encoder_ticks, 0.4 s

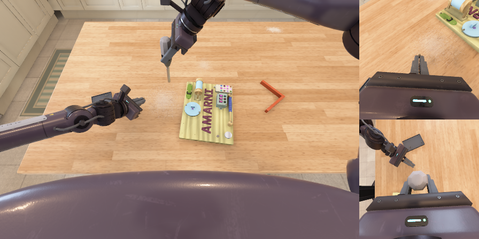R joints 100 23 -98 78 -56 28 66, 568 50 270, 0 58 -82, 100 0 0, 34. L joints 48 66 -88 111 -3 -22 -125, 524 168 61, 67 -40 -63, -64 -73 -22, 2. Torso joints 720. Base. Head 0 62. Camera 121 2 651, 47 0 -89, 0 -100 0
3191,2304,936,2940,1416,2363,2802,34,2600,2796,1042,3310,2016,1801,621,2,720,0,0,2048,2047,2754

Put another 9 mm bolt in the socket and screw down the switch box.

3192,2305,937,2941,1416,2363,2803,0,2440,2610,1026,3174,2461,1942,535,0,720,0,0,2048,2048,2752
